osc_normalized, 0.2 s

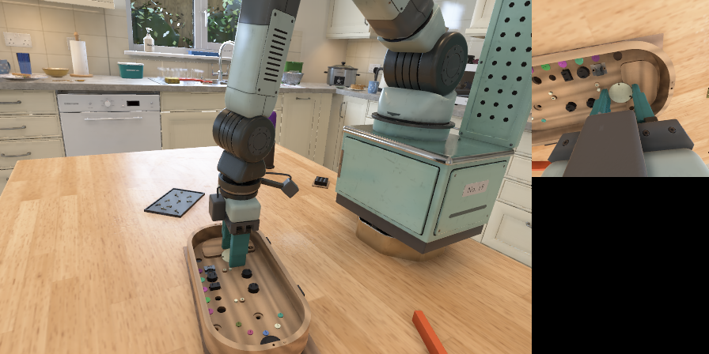R 394 -45 37, 0 -10 -100, -13 -99 10, 41. Camera 606 414 370, -47 -81 -35, -87 48 7

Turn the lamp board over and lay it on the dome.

[0.000, 0.000, 0.006, 0.000, 0.000, 0.000, 0.04]
